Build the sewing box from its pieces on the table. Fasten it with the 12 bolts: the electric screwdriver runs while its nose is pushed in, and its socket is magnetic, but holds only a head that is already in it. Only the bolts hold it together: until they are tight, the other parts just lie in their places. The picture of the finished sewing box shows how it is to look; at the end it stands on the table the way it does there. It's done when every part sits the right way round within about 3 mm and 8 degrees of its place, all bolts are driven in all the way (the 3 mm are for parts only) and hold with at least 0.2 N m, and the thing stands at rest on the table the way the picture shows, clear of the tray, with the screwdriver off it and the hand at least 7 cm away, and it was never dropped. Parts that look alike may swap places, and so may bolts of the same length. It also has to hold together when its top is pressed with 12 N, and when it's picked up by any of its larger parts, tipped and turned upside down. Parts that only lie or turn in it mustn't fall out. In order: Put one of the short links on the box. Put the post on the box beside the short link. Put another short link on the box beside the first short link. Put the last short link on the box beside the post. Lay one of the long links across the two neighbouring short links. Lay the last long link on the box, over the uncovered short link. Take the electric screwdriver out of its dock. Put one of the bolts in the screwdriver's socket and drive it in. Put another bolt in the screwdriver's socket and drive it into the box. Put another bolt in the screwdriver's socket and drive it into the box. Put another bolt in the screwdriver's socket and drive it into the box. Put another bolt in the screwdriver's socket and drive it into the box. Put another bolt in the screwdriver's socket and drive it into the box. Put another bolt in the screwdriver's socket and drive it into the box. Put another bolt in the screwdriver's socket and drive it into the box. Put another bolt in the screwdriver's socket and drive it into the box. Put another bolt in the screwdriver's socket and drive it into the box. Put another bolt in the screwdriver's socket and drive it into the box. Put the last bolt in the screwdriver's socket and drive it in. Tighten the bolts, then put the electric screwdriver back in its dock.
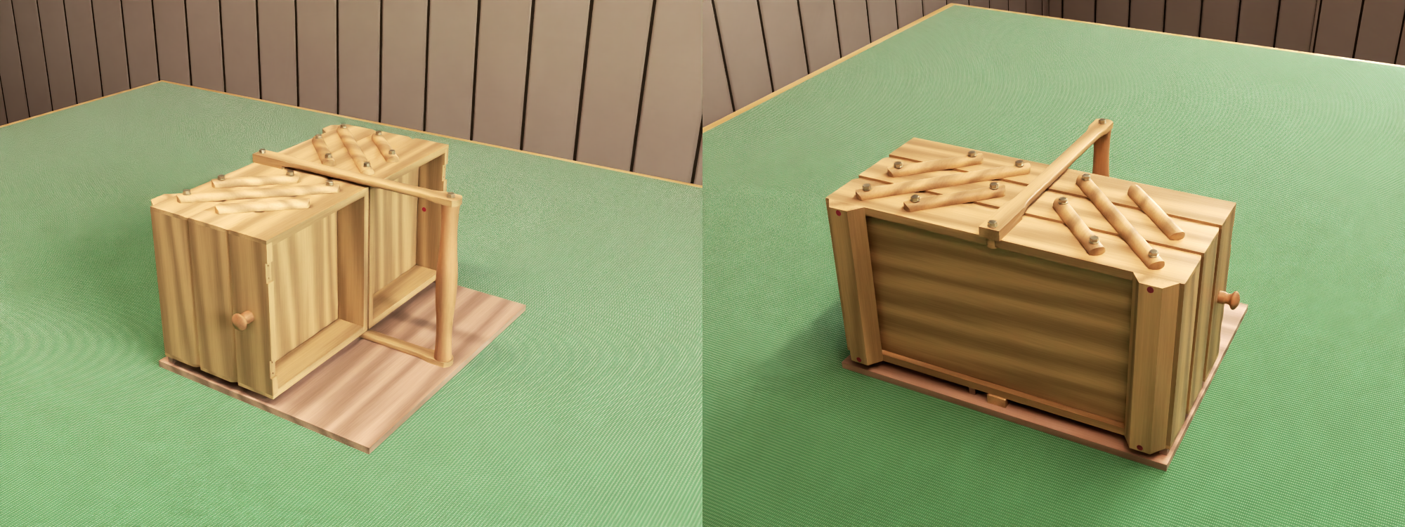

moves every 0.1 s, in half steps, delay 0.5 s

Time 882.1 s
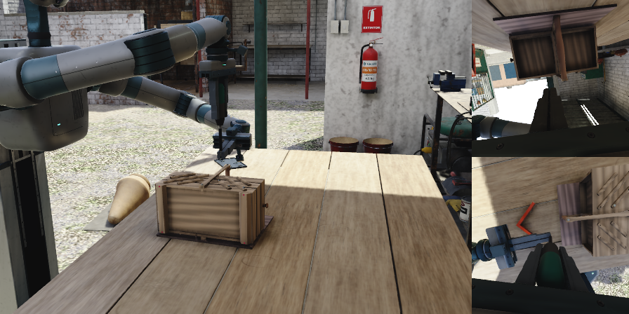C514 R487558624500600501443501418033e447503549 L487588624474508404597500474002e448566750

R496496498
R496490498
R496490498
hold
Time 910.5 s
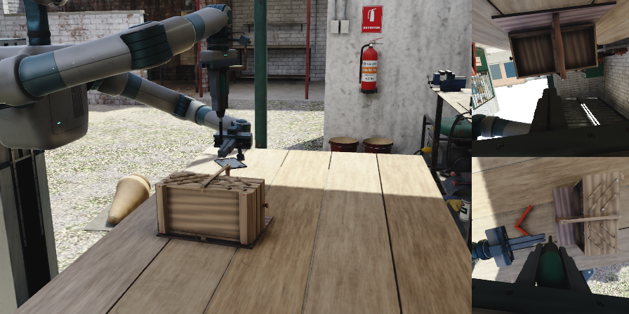C514 R488552623500600500443500418033e446499549 L488587624474507404596500473002e447568749

hold
hold
hold
hold
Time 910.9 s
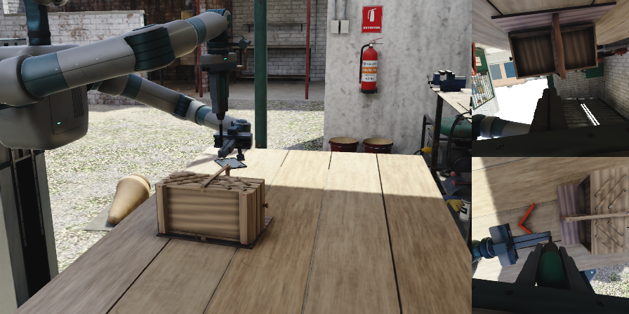C514 R488554624500600500443500418033e447500550 L488587624473507404596500473002e447568749

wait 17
R496500498
R498508499
R498514499
R499516497
R497514496
R497514496
R497516496
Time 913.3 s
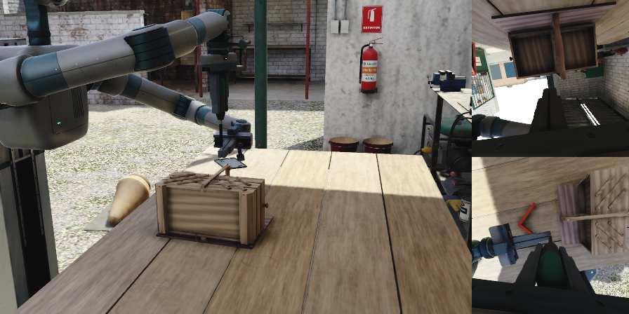C514 R488554624500600500443500418033e447501550 L488587624474507404596500473002e447568749

R497516496
R497514496
R498512499
hold
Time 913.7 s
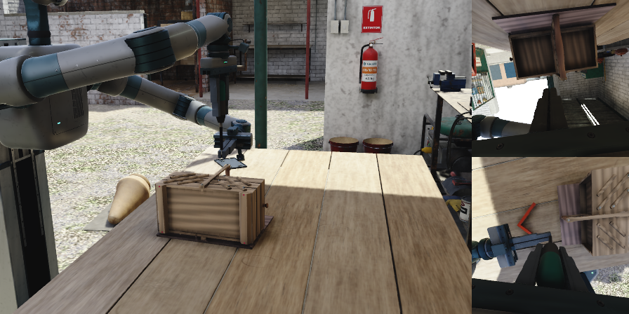C514 R488556624500600501443501418033e447502550 L488588624474508404596500474002e447568749

R497506501
hold
R496504500
hold
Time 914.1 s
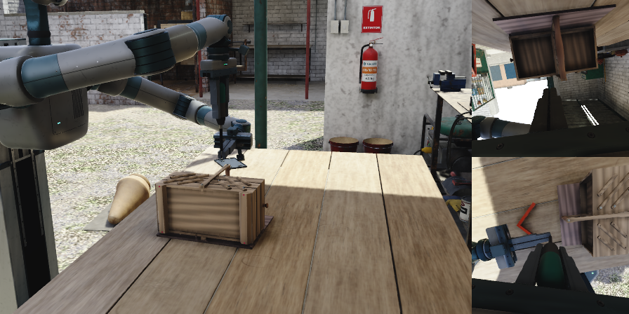C514 R488558624500600501443501418033e447503550 L488588624474508404596500474002e447568749

R496500498
R497496496
R498490499
R496492498
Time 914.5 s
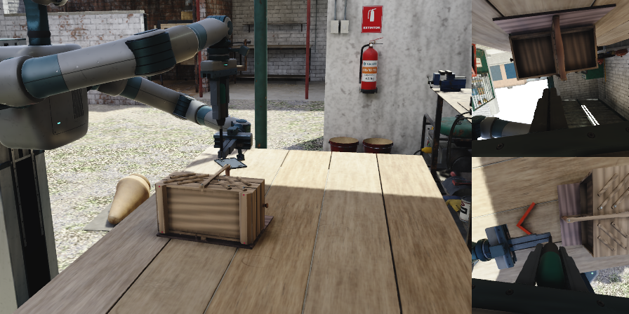C514 R488558624500600500443500418033e447503550 L488588624473508404596500473002e447568749

R496494498
R496498498
hold
hold
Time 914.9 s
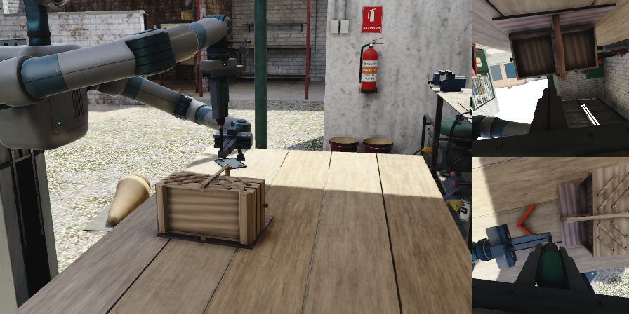C514 R488557624500600500443501418033e447503550 L488587624473508404596500473002e447568749

hold
hold
hold
hold
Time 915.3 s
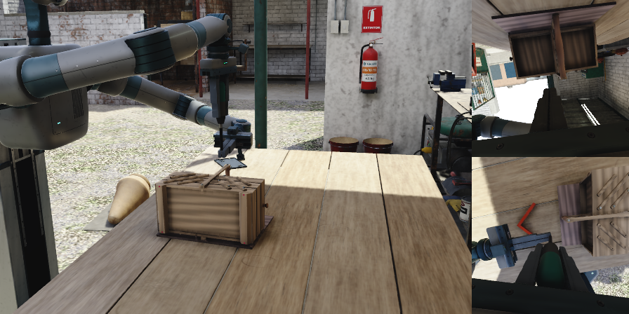C514 R488557624500600500443501418033e447502550 L488587624473507404596500473001e447568749

hold
hold
hold
hold
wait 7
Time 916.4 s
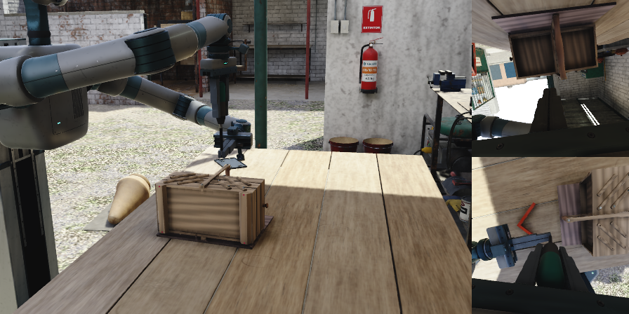C514 R488557624500600500443501418033e447502550 L488587624474507404596500473001e447568749

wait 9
L496496498500500500514
L496496498500500500508
hold
hold
L497498501
R496494498 L499500506
R496486494 L503500517
R493474479 L506500529
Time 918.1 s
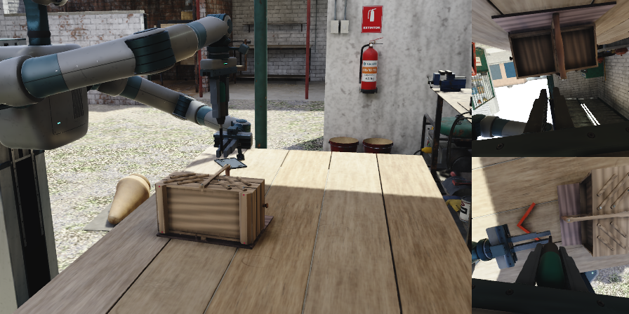C514 R488557624500600500443500418033e447503550 L488587624474507404596500473009e447568749

R486464455 L508500544505498504500
R475470423 L503506557515498514500
R466482392 L501512576532496526500
R461494370 L496522600547492541500
R460500363 L495528620561486549500
